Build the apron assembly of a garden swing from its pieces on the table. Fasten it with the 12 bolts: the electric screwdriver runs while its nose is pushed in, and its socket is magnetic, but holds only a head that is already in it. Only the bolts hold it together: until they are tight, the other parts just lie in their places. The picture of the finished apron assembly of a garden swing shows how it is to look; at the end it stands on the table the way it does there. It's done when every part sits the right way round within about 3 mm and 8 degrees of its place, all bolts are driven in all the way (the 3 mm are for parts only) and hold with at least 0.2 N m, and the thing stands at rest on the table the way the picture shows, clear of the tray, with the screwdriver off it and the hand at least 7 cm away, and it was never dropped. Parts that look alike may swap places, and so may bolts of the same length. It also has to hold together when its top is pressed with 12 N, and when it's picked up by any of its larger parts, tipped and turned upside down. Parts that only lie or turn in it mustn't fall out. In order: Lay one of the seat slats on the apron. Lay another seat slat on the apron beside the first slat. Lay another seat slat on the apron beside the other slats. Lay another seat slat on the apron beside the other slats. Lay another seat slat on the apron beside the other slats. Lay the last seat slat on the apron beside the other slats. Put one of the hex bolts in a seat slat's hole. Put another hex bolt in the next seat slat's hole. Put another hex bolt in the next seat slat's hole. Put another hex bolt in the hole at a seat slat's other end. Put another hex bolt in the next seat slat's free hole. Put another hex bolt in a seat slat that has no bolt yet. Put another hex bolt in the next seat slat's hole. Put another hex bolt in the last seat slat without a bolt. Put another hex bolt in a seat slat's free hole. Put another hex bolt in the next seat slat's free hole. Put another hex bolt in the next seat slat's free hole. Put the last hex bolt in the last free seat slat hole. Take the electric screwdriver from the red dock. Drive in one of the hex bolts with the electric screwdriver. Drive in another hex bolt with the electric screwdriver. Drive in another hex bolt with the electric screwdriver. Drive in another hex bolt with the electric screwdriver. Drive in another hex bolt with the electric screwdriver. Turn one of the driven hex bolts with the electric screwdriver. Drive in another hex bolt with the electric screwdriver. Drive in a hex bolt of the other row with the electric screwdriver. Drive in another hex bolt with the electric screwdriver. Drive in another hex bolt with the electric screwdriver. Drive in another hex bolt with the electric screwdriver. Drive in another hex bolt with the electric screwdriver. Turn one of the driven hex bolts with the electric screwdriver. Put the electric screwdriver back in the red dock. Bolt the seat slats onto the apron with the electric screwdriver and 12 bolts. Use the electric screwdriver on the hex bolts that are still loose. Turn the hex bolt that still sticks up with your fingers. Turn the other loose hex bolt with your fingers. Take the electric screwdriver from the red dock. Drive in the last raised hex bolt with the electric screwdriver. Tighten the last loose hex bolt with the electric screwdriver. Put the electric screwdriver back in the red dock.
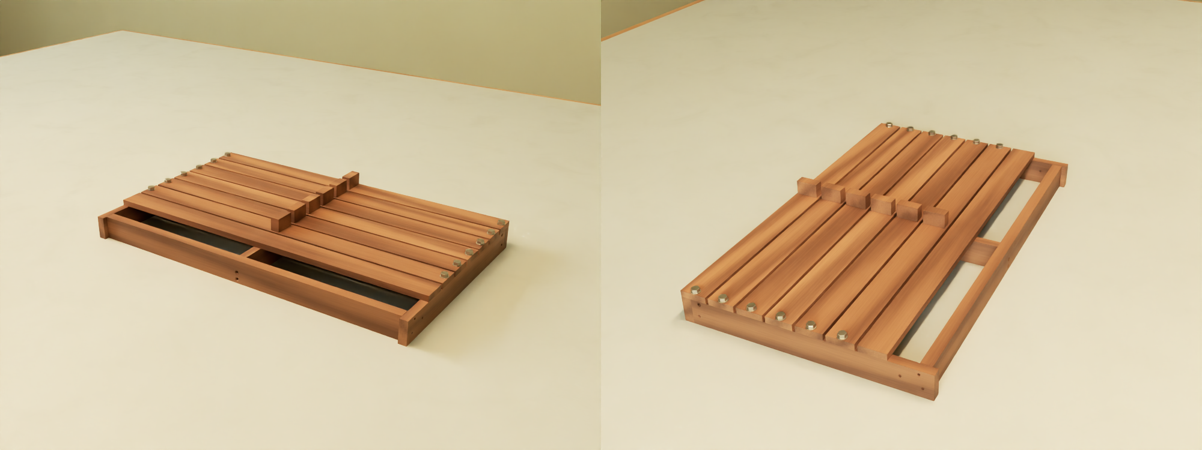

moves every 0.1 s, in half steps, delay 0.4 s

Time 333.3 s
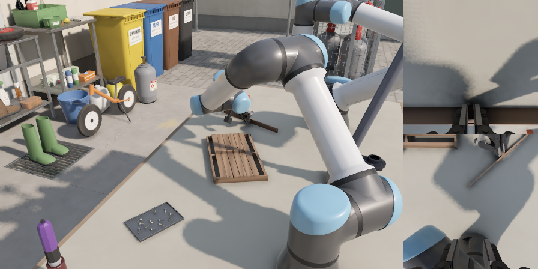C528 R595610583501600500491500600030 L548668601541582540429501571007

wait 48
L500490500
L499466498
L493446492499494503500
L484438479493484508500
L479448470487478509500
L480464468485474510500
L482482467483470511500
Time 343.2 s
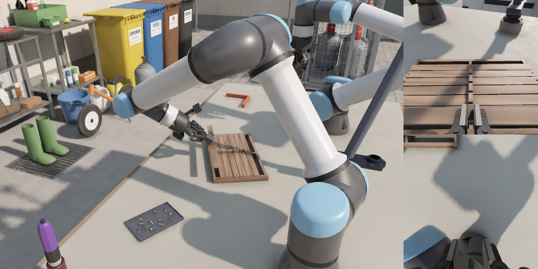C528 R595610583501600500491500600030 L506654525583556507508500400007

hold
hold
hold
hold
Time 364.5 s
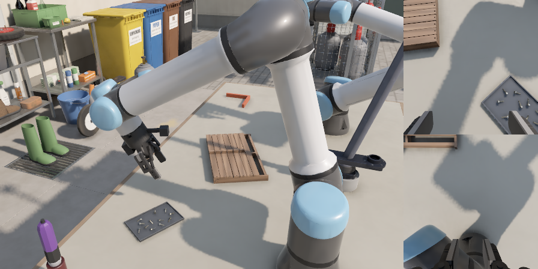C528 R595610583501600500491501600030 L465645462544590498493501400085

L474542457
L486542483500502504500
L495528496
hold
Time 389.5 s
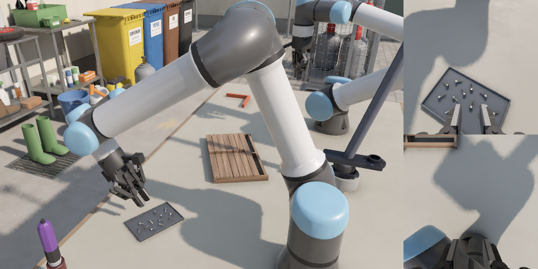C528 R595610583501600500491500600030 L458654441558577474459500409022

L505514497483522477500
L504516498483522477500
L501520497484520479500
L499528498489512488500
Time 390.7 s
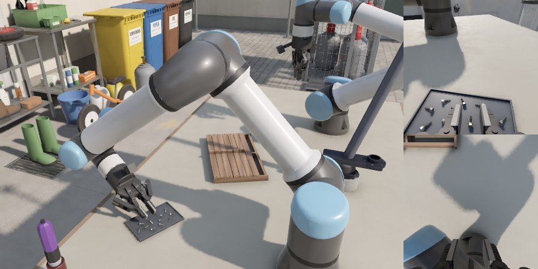C528 R595610583501600500491500600030 L460663440566547441433500426022

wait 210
L500502500500502500488
L500508500500506500500
L501514502500508500500
L501516502500510500500
L500512500500508500500
L500510500
L500506500
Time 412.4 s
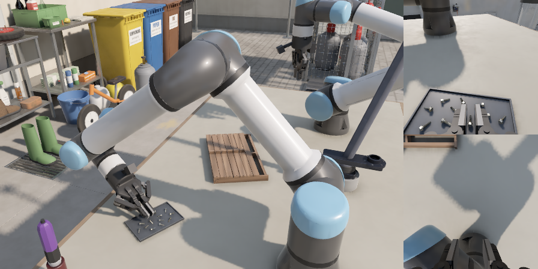C528 R595610583501600500491500600030 L460665440564547439431500427010

hold
L500502500
hold
hold
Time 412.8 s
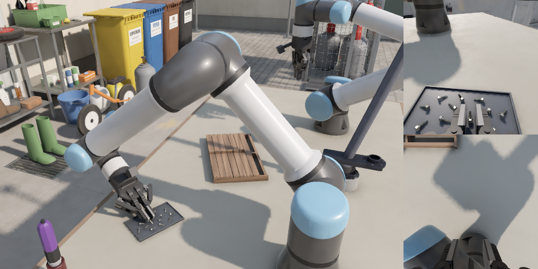C528 R595610583501600500491500600030 L460667440561547437428500430010

hold
hold
hold
hold
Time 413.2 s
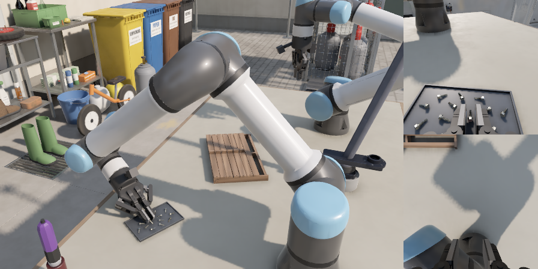C528 R595610583501600500491500600030 L460668440561547437428500430010

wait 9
L500504500
L500506500
hold
L500502500
hold
hold
hold
hold
L500502500500500500490
hold
hold
hold
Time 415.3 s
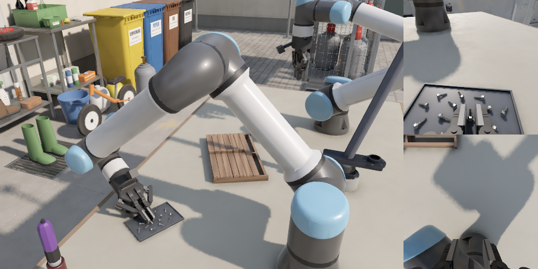C528 R595610583501600500491500600030 L460668440561547437428500430010

hold
hold
hold
hold
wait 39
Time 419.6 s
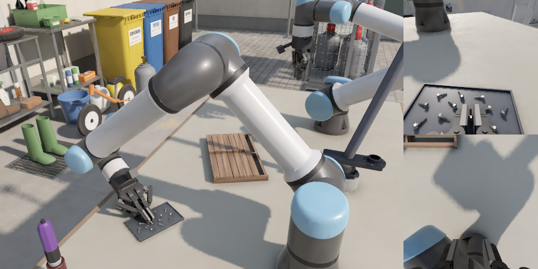C528 R595610583501600500491500600030 L460668440561547436428500430006

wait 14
L501494502
L502468504
L512446509502504504500
L535442522510508510500
L557452533518512515500
L561464537522516520500
L559476536526518522500
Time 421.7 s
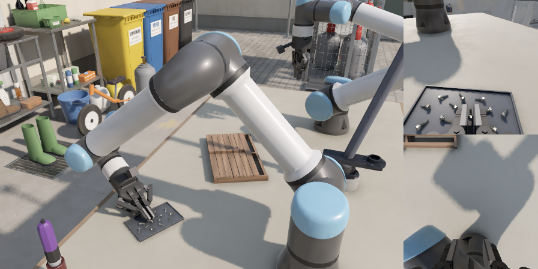C528 R595610583501600500491500600030 L460664440561547436428500431006

L560484535528516521500
L564486538529516520500
L565488540530518518500
L565488540530518518500
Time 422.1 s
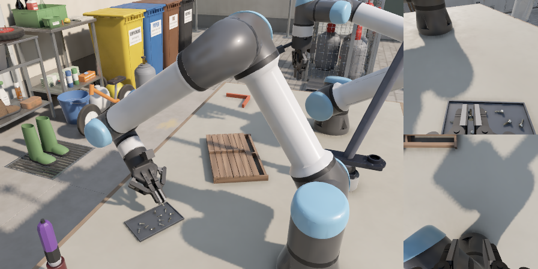C528 R595610583501600500491500600030 L472655447548562438421499439006

L567488539530516518500
L567490539532516517500
L567492539531516515500
L567494539532516512500
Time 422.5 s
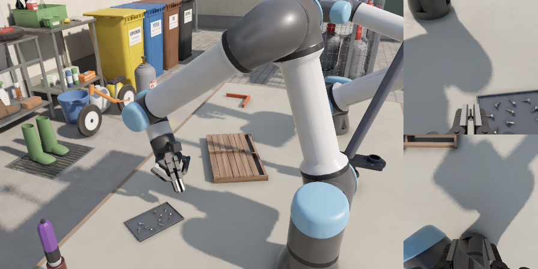C528 R595610583501600500491500600030 L486652455530580448414500450006

L567494543534518511500
L567494543534518511500
L566496541533516510500
L567496539534516509500
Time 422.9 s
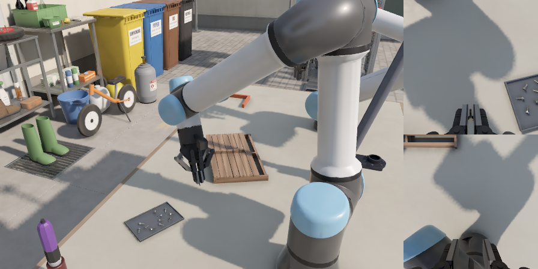C528 R595610583501600500491501600030 L500650464514592465408499461006

L564496538534516509500
L565496540534518509500
L565502540534518504500
L568510540534516504500
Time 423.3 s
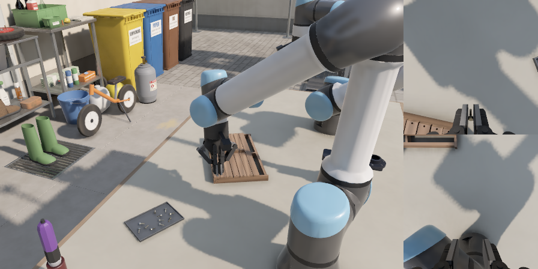C528 R595610583501600499491501600030 L515649473503599487404499473006

L566524541529514502500
L556536535522510502500
L531544519512506500500
L510540506
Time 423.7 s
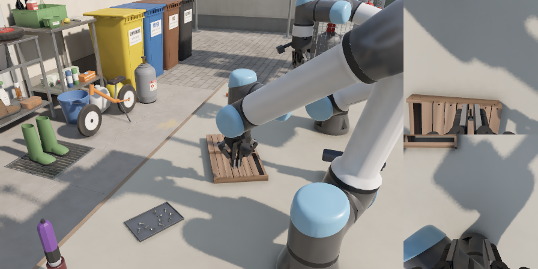C528 R595610583501600499491501600030 L529649481497599512401499486006

L502524499
hold
hold
hold
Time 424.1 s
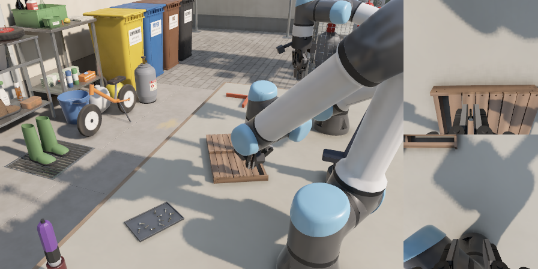C528 R595610583501600500491500600030 L539657487496597524400498492006

hold
hold
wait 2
L498500501502500499500
hold
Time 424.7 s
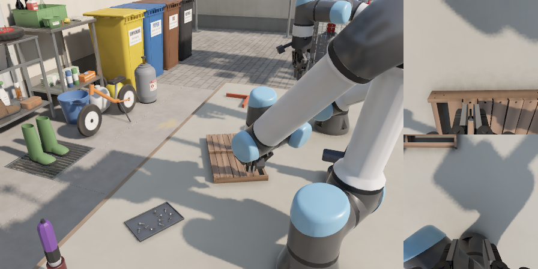C528 R595610583501600500491500600030 L539658487497597524400498492006

L500500500
hold
hold
hold
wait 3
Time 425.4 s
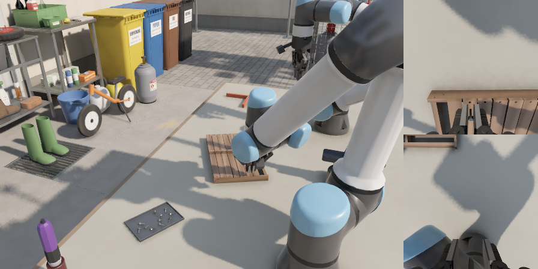C528 R595610583501600500491500600030 L539658487497597525400499492006

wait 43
L500502500
L500506500
L503510501
L503510501
L500508500
L500506500
hold
hold
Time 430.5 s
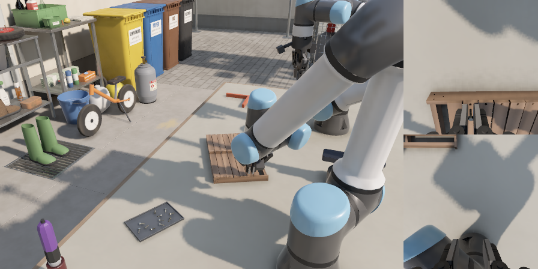C528 R595610583501600500491500600030 L539660487497597525400499492006

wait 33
L499500498
L499502498
L499506498
L500508500
L500508500
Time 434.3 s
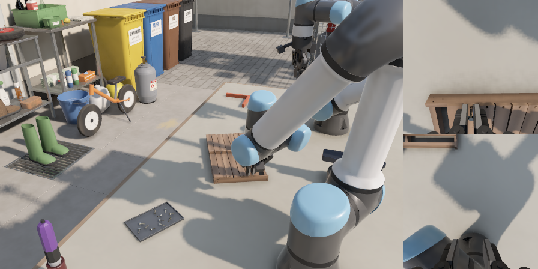C528 R595610583501600500491500600030 L539661487497597525400499492006

L501506502
L501506502
L500506500
hold
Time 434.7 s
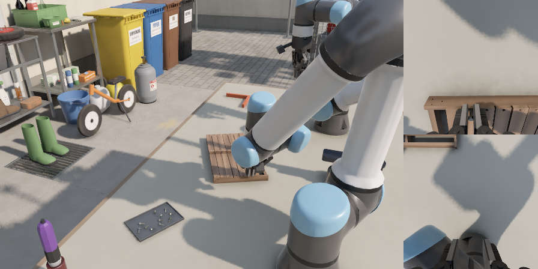C528 R595610583501600500491500600030 L539662487497597525400499492006

hold
hold
hold
hold
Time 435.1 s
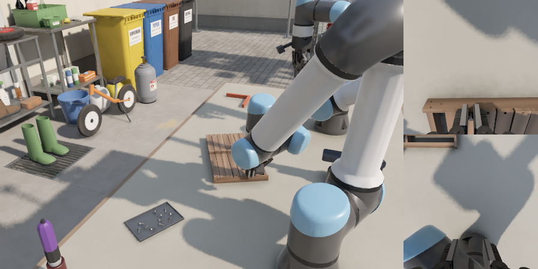C528 R595610583501600500491500600030 L539663487497597525400499492006

hold
hold
hold
hold
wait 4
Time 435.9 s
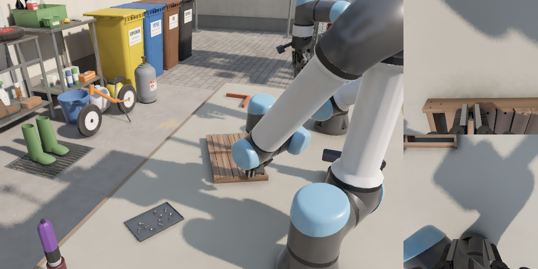C528 R595610583501600500491500600030 L539663487497597525400499492006

hold
hold
hold
L501500502
L501500502500500500514
L500500500500500500504
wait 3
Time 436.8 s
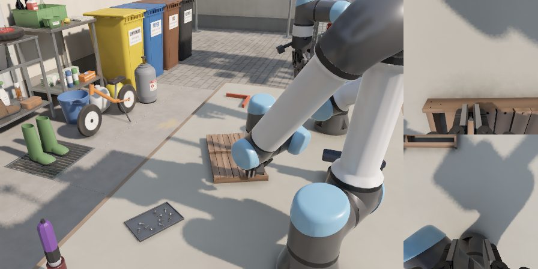C528 R595610583501600500491500600030 L539663487497597525400499492009

hold
hold
hold
hold
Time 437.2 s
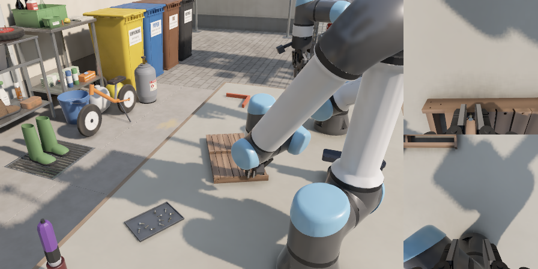C528 R595610583501600500491500600030 L539663487497597525400499492010

hold
hold
hold
hold
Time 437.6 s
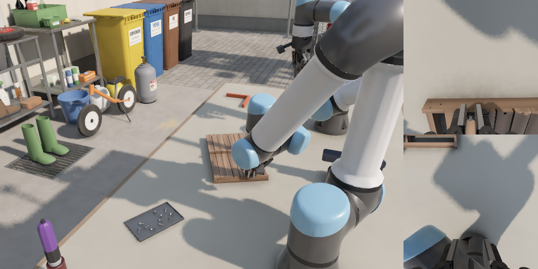C528 R595610583501600500491500600030 L539663487497597525400499492010

hold
hold
hold
hold
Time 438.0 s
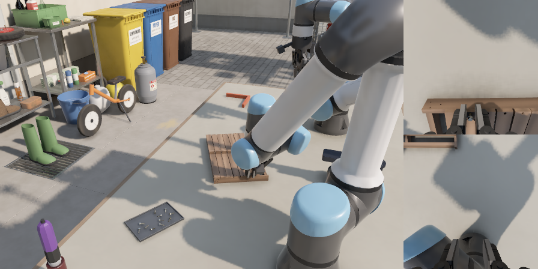C528 R595610583501600500491500600030 L539663487497597525400499492010

hold
hold
hold
hold
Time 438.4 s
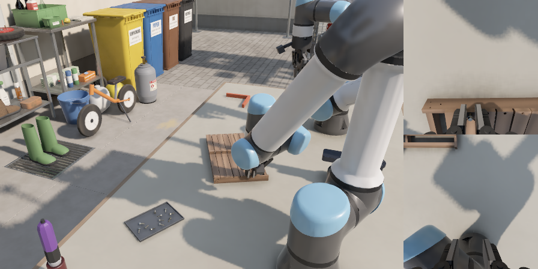C528 R595610583501600500491500600030 L539663487497597525400499492010

hold
hold
hold
hold
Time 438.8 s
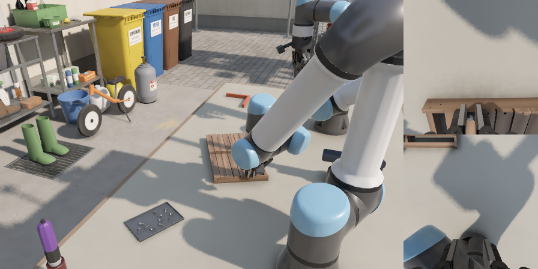C528 R595610583501600500491500600030 L539663487497597525400499492010

hold
hold
hold
hold
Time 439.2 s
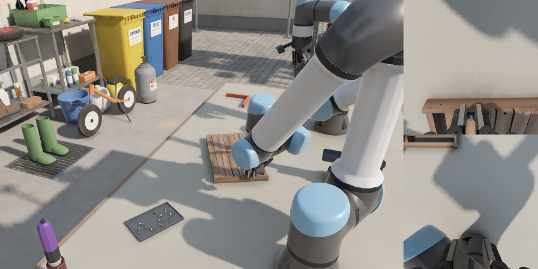C528 R595610583501600500491500600030 L539663487497597525400499492010

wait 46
L500496500
L500478500
L495458498498500501500
L474452487490502499500
L456460469480506497512
L448474463471508498500
L447486461467508498500
L447494461463510500500
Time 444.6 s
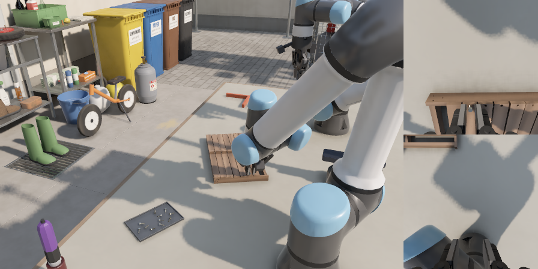C528 R595610583501600500491500600030 L538657487497597524400498492010

L448498463463510500500
L449498464464510501500
L446498464464510501500
L446498464462510502500
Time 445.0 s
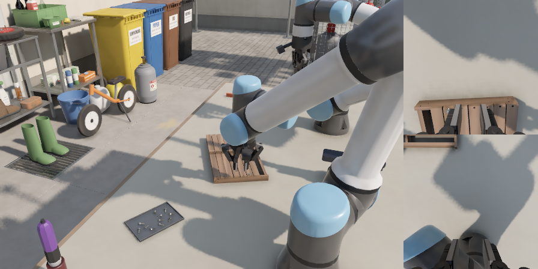C528 R595610583501600500491500600030 L527652479499600504400499498022

L444498460462510502500
L444498460463510504500
L441500459463510504500
L443504458464510506500
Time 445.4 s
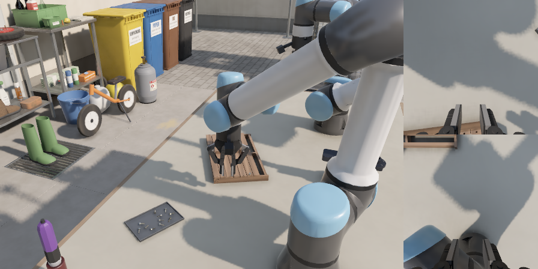C528 R595610583501600500491500600030 L516651471498598479400500506022

L446508459464510506500
L445506462464510506500
L446504464465510508500
L447504465464510509500
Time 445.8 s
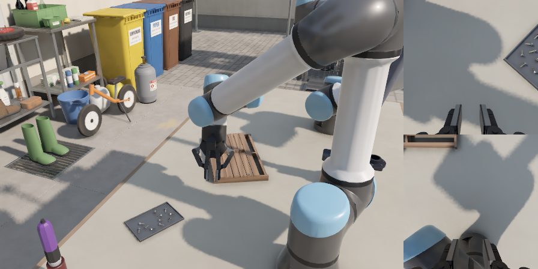C528 R595610583501600500491500600030 L503651462494589455401500514022

L446506464464510509500
L446510464465510510500
L448516463466510509500
L449530466468510508500
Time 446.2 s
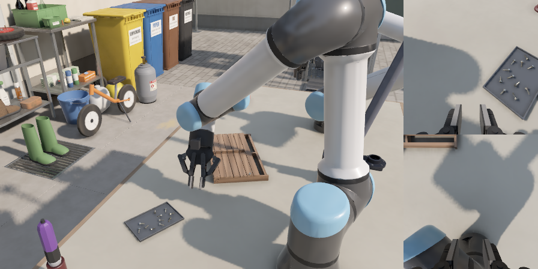C528 R595610583501600500491500600030 L492652454486575435402500521022

L454542470473510508500
L473546480485506506500
L491544491
L499526498
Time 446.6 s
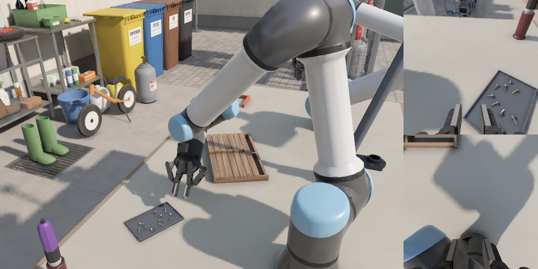C528 R595610583501600500491500600030 L480654446478556420404500527022

L500510500498502501500
hold
hold
hold
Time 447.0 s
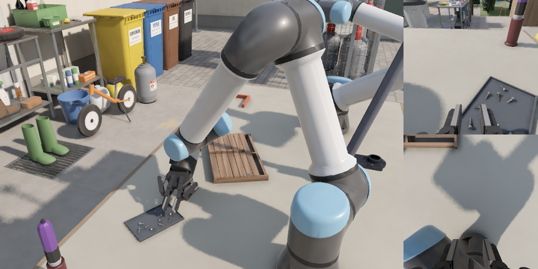C528 R595610583501600500491500600030 L475663443474547416405500530022

hold
hold
hold
hold
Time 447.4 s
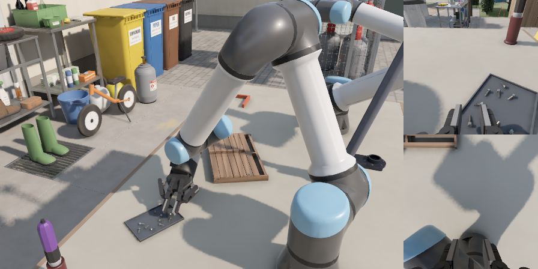C528 R595610583501600500491500600030 L475664443473546416405500530022

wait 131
L500502500500500500488
L502508499502502499500
L502514499502504499500
L502516499500504500500
L500514500500504500500
L500510500
L500506500
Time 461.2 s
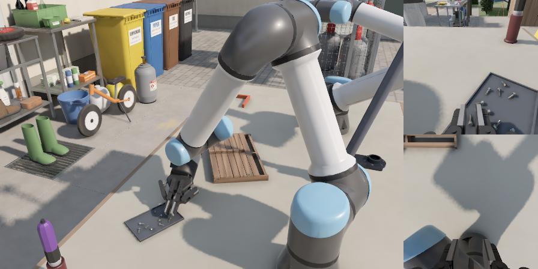C528 R595610583501600500491500600030 L475665443472547416405500532010

hold
hold
hold
hold
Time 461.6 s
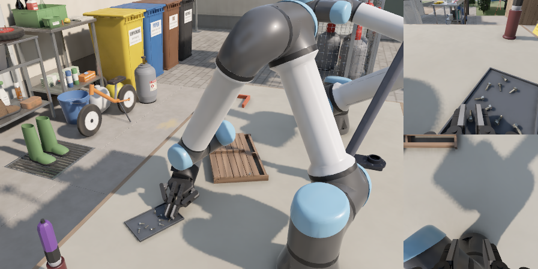C528 R595610583501600500491500600030 L475668443471547417406500533010

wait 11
L500502500
L499504498
L499506498
L499504498
hold
hold
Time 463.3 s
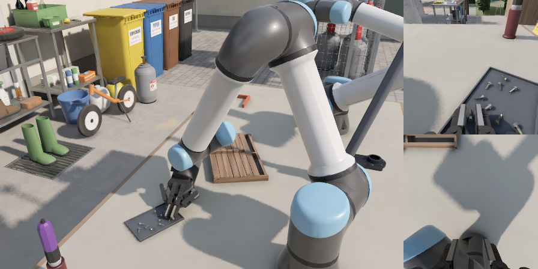C528 R595610583501600500491500600030 L475668443471547417406500533010

L502504499502500499495
L501504497502500499495
L501502497
L499502498500500500500
L500502500
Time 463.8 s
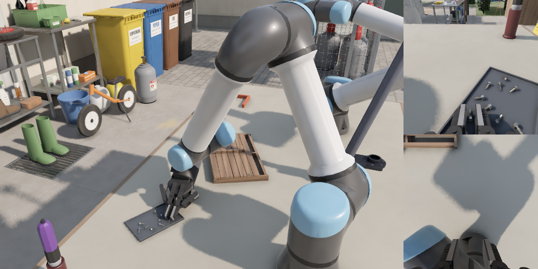C528 R595610583501600500491500600030 L475668443471547417406500534006

hold
hold
hold
hold
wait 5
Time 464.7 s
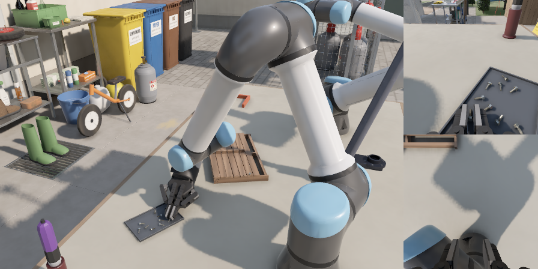C528 R595610583501600500491500600030 L475668442470547417406500534006

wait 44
L500496500
L502474499
L506450503504500500500
L523442517516496496500
L539448529525492491500
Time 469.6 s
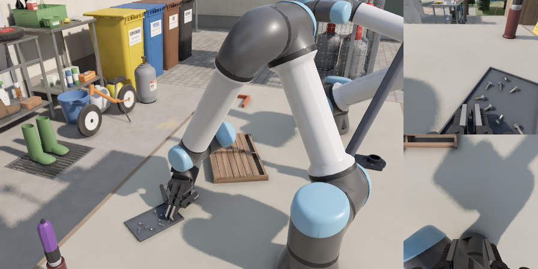C528 R595610583501600500491500600030 L475668442470547417406500534006

L546462539531492490500
L550478541533490489500
L552488540534490488500
L552490540537490489500
